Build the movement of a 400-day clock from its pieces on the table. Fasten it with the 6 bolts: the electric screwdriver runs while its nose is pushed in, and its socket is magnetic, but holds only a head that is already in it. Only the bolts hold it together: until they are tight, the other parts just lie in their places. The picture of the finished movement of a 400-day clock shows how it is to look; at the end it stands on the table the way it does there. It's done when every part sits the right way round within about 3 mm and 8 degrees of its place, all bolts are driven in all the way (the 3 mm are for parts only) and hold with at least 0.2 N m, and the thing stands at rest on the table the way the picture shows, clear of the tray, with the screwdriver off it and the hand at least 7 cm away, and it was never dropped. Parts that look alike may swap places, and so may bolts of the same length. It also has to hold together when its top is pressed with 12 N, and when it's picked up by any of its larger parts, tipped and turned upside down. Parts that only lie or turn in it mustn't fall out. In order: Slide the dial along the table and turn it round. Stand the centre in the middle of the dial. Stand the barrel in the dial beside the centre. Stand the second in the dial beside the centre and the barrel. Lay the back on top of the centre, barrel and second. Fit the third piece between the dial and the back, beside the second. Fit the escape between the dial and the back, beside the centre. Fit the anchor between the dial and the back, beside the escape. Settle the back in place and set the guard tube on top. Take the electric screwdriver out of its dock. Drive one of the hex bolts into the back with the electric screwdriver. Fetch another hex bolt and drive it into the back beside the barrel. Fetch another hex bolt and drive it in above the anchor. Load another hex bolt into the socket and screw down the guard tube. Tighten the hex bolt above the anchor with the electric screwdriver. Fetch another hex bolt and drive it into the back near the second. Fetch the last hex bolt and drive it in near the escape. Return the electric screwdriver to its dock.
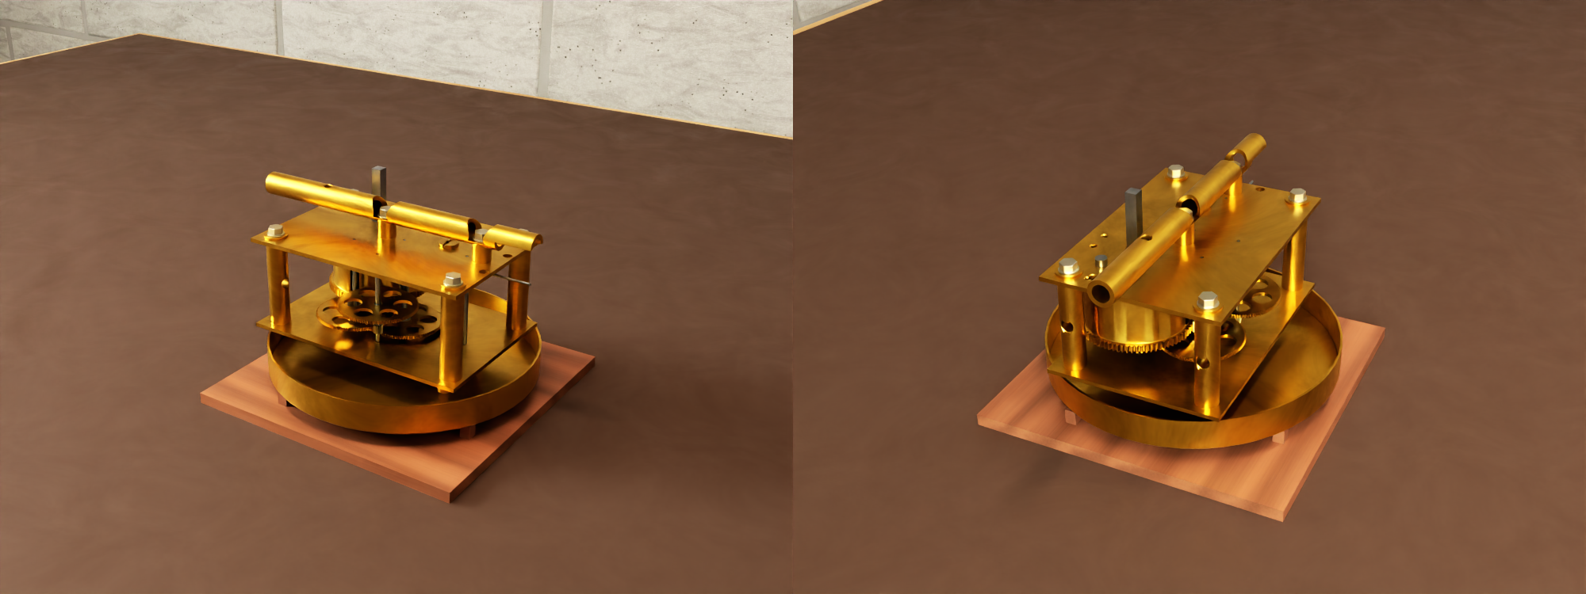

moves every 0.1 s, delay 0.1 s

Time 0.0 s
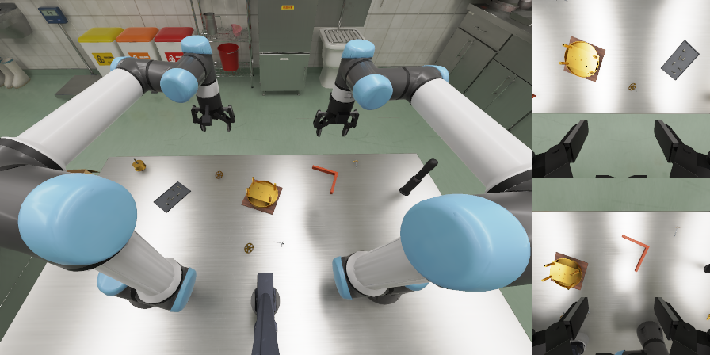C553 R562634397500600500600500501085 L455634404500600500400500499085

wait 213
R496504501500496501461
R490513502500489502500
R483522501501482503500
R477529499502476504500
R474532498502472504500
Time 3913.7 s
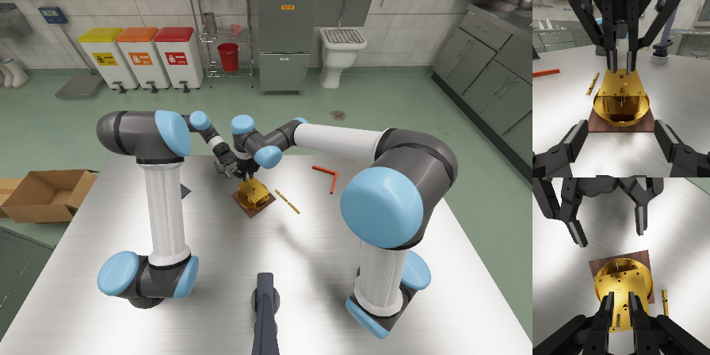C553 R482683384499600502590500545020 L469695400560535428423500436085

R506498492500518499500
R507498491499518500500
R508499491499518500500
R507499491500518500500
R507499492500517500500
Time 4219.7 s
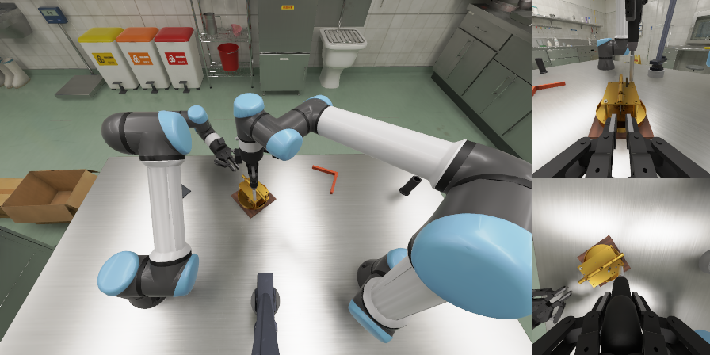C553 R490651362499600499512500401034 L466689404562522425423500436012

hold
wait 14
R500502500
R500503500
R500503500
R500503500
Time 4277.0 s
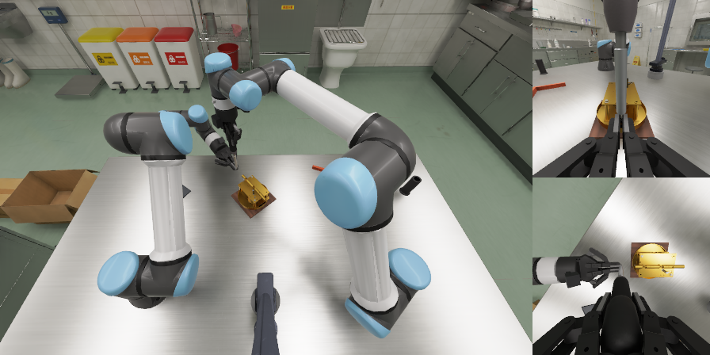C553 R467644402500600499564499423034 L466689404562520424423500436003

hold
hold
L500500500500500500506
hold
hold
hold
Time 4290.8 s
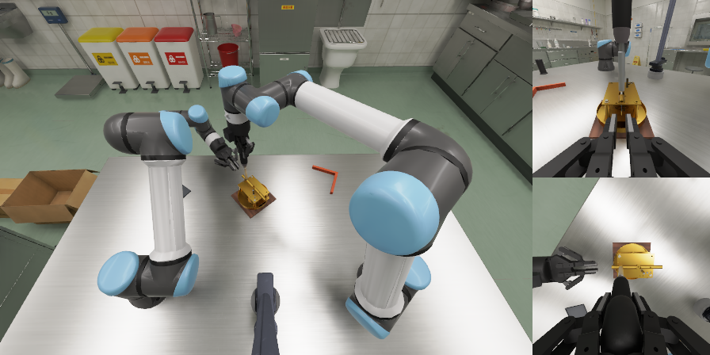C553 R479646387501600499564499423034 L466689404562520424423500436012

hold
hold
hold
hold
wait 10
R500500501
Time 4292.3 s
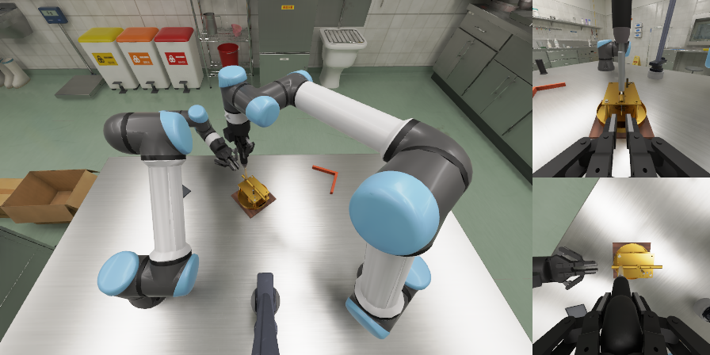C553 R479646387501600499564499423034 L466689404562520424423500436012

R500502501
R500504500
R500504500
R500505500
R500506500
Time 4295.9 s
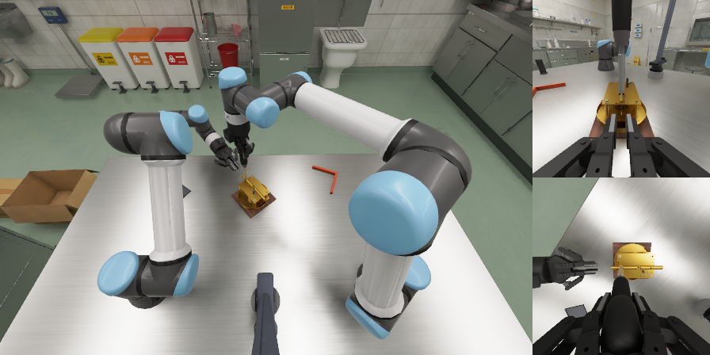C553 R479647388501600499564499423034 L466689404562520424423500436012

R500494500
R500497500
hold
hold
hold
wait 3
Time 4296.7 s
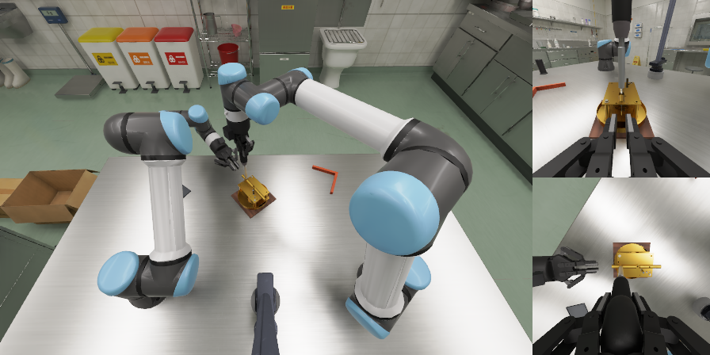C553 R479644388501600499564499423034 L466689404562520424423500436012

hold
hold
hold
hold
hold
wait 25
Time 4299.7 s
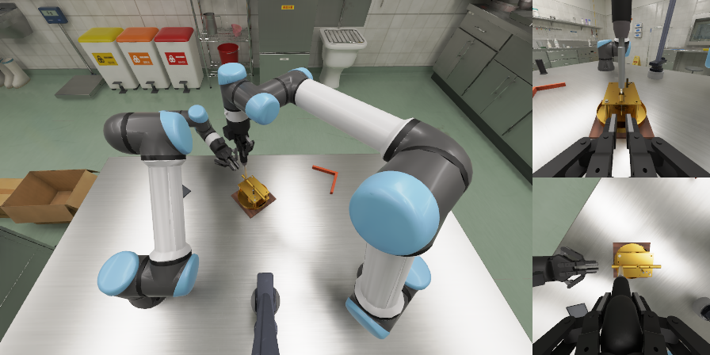C553 R479644388501600499564499423034 L466689404562520424423500436012

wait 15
R500501500
R500504499
R500506498501500500500
hold
hold
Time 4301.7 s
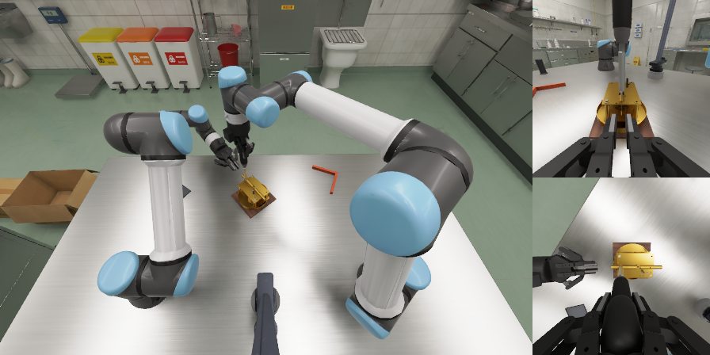C553 R479646387501600500564500423034 L466689404562520424423500436012

hold
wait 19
R500501500
R500503501
R500503501
R500502500
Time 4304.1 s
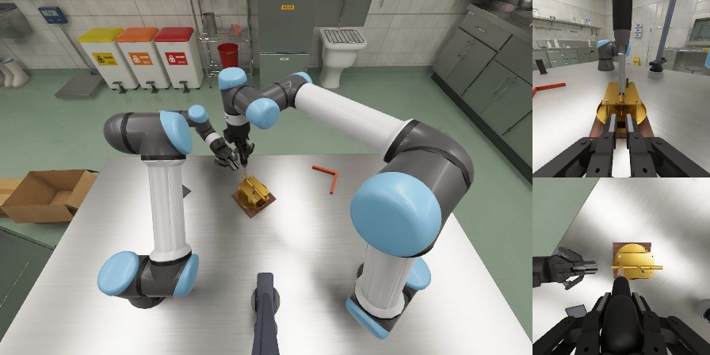C553 R479647387501600500564500423034 L466689404562520424423500436012

R500502500
R500502500
R500502500
R500502500
hold
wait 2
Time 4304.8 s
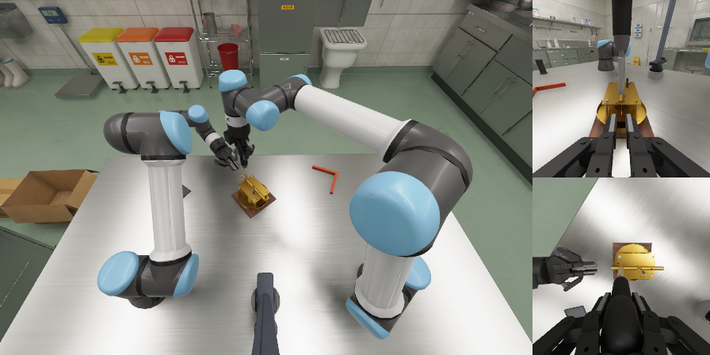C553 R479649387501600500564500423034 L466689404562520424423500436012

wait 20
R500503500
R500504500
R501505500
hold
R500504500
hold
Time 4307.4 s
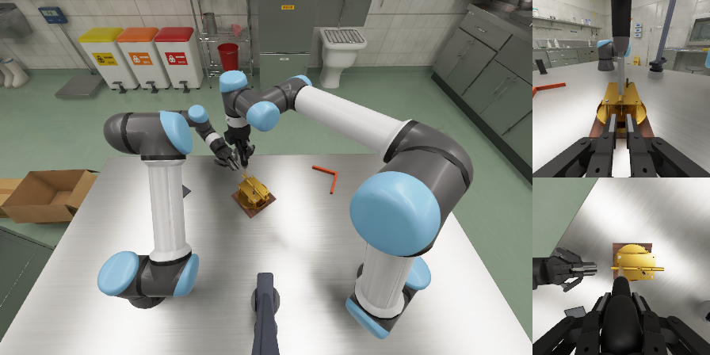C553 R479649387501600500564500423034 L466689404562520424423500436012

hold
hold
hold
hold
hold
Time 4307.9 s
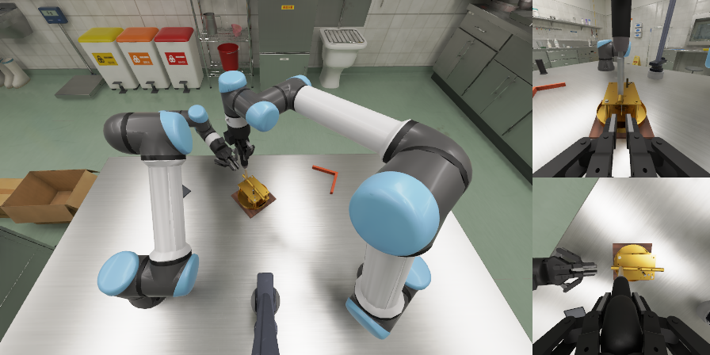C553 R479649387501600501564500423034 L466689404562520424423500436012

hold
hold
hold
hold
hold
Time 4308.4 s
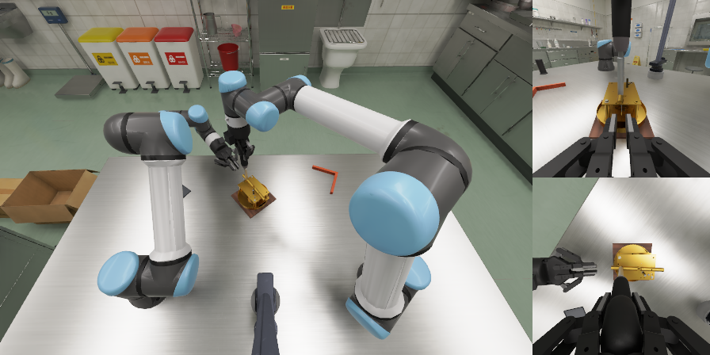C553 R479649387501600501564500423034 L466689404562520424423500436012

hold
hold
hold
hold
hold
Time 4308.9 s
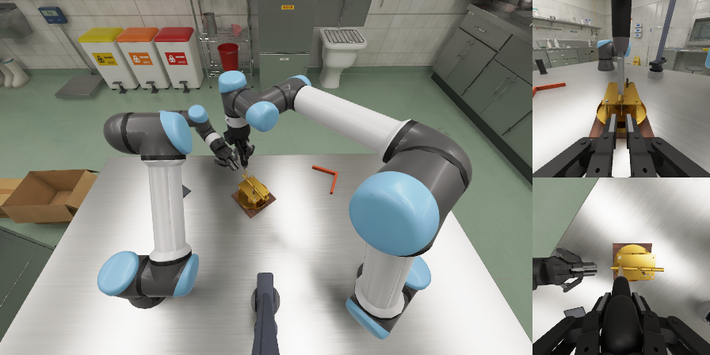C553 R479649387501600501564499423034 L466689404562520424423500436012

hold
hold
hold
hold
hold
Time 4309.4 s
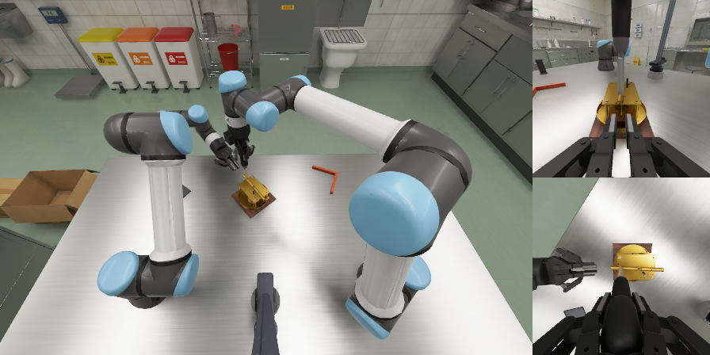C553 R479649387501600501564499423034 L466689404562520424423500436012

hold
R500504499
hold
hold
R499505499
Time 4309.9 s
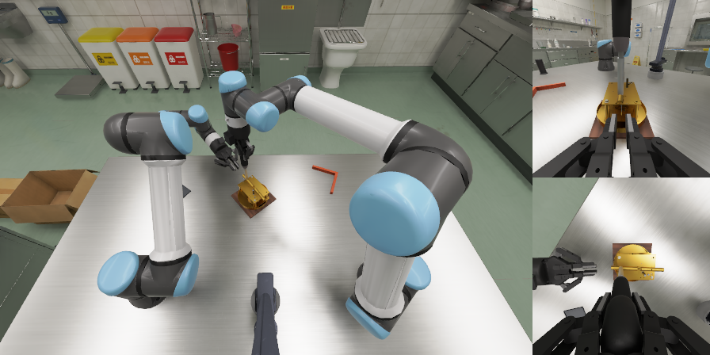C553 R479649387501600501564500423034 L466689404562520424423500436012

hold
hold
R500505500
hold
hold
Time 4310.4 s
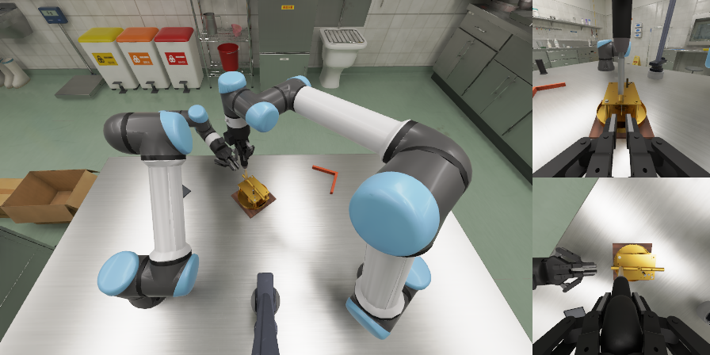C553 R479650387502600501564499423034 L466689404562520424423500436012

hold
hold
hold
hold
hold
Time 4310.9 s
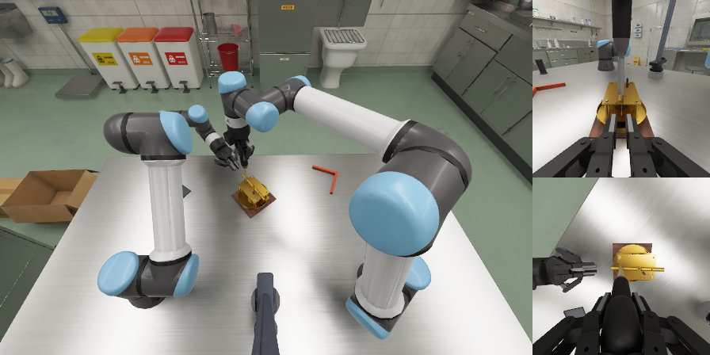C553 R479650387502600501564500423034 L466689404562520424423500436012

hold
hold
hold
hold
hold
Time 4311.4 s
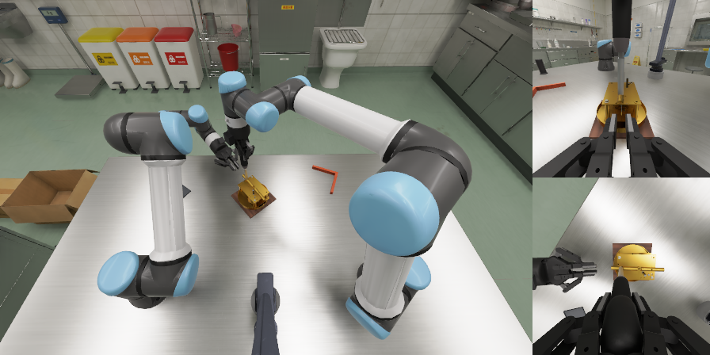C553 R479650387502600501564500423034 L466689404562520424423500436012

hold
hold
hold
hold
hold
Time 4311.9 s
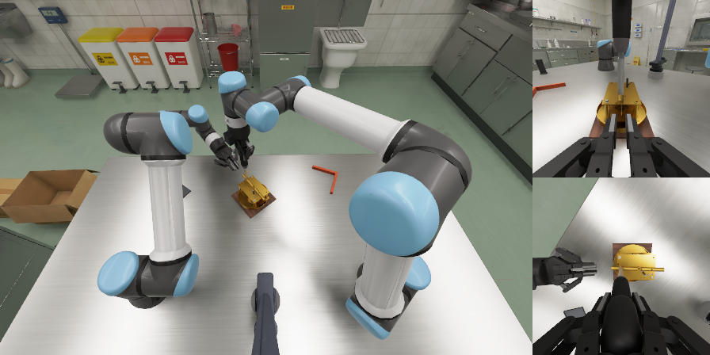C553 R479650387502600501564499423034 L466689404562520424423500436012

hold
hold
hold
hold
hold
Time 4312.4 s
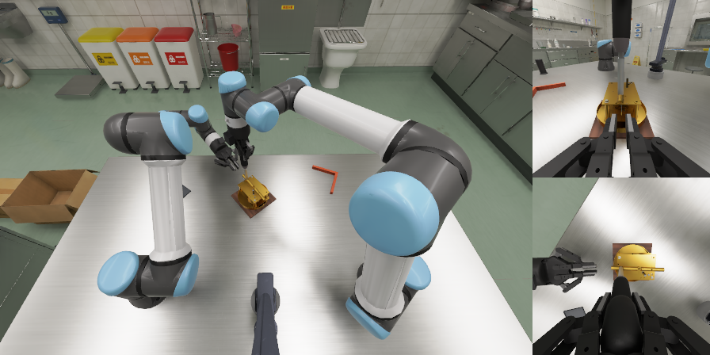C553 R479650387502600501564499423034 L466689404562520424423500436012

R500504499
R500501499
R500499499
R499498499
R499497500
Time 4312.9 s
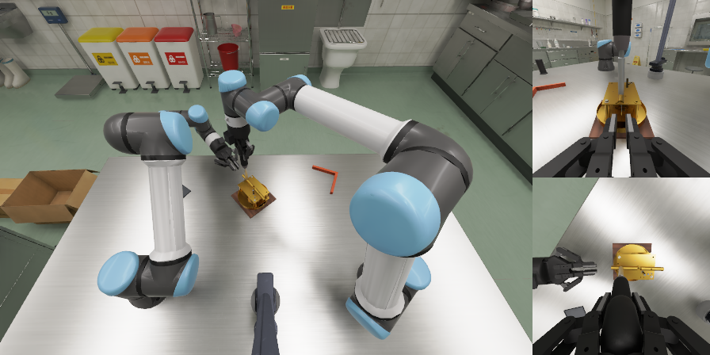C553 R479649387501600501564500423034 L466689404562520424423500436012

R500495500
R501493500
hold
hold
hold
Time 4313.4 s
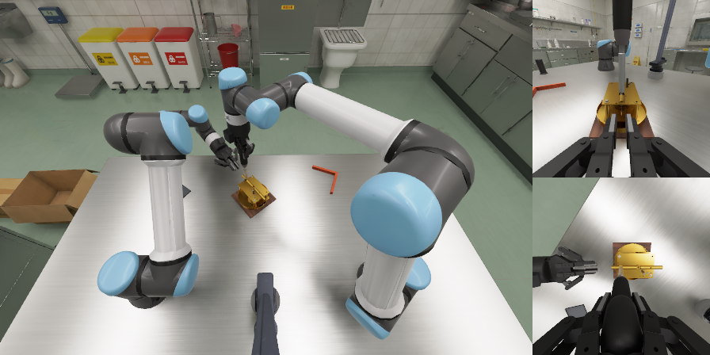C553 R479647387501600500564500423034 L466689404562520424423500436012

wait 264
R500498500 L499500500501500501503
R500489500 L490499498503500502500
R499479501 L478498495507500504497
R494469508 L466497490511499507500
R487465516 L457497486515499510500
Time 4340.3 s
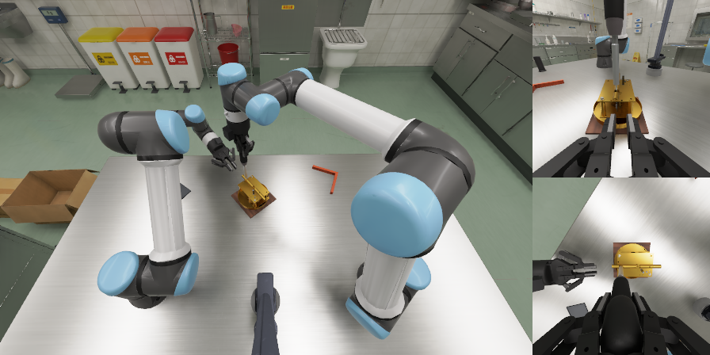C553 R479642387501600500564500423034 L461689403562526426423501436015

R485469518 L450498485517499513500
R486477517 L449499485517498515500
R490484514 L449500483517496516500
R493489510 L451502481517496517500
R496494505 L451504481517495519500
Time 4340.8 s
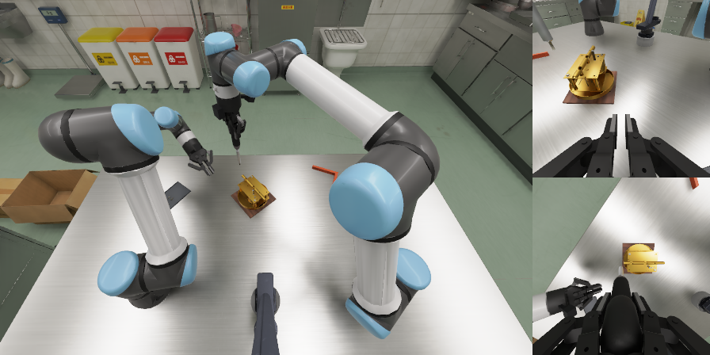C553 R472628395501600500564499423034 L435688395555558440426502433010

L450505481517493520500
L449503480517491521500
L450502478516490522500
L451502477515489523500
L453502476515488523500
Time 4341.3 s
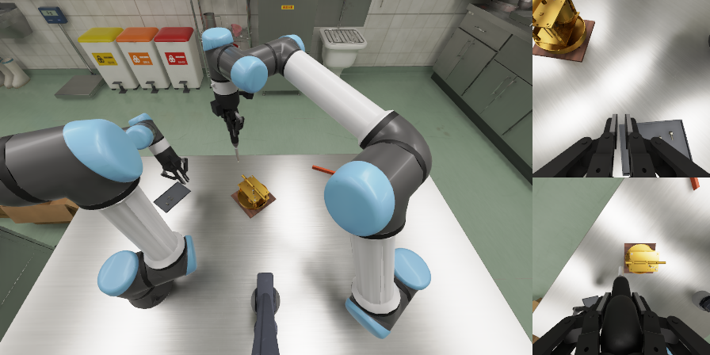C553 R471627397501600500564500423034 L408690385536588469436499423010

L456502475515487523500
L461503473514486522500
L472510479510489517500
L483518488506494511500
L492520495
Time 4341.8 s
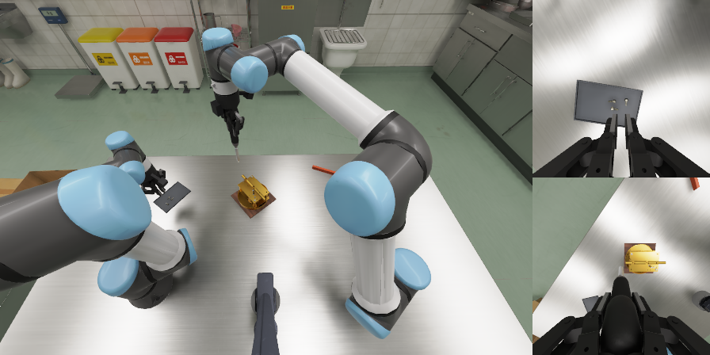C553 R471627397501600500564500423034 L386692372505600498457500410010

R500499500 L498516499
L500510500500500501500
L501504500
hold
hold
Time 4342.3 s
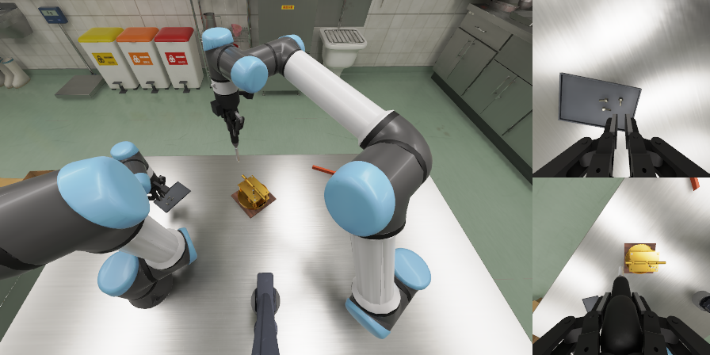C553 R472627397501600500564500423034 L384699371501600500458500409010

hold
hold
hold
hold
hold
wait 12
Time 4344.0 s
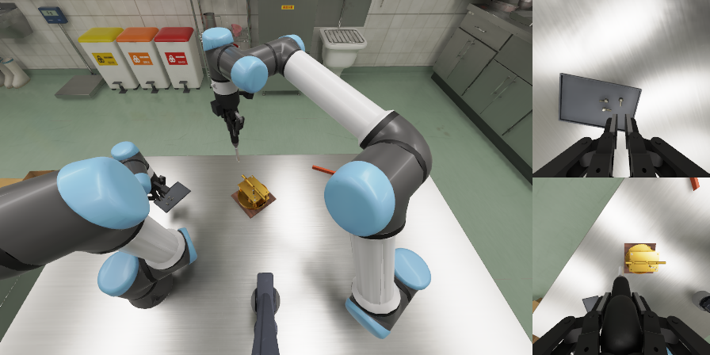C553 R472627397501600500564500423034 L384699371500600500458500409010

hold
hold
hold
hold
hold
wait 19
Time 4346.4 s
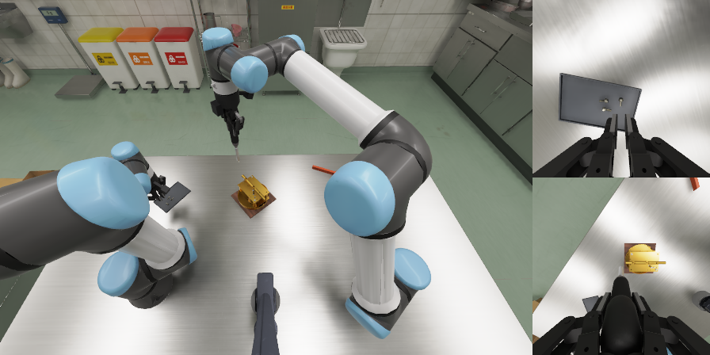C553 R472627397501600500564500423034 L384699371501600500458500409010

hold
hold
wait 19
L500501500
L500508500500501500500
L500516501501502499500
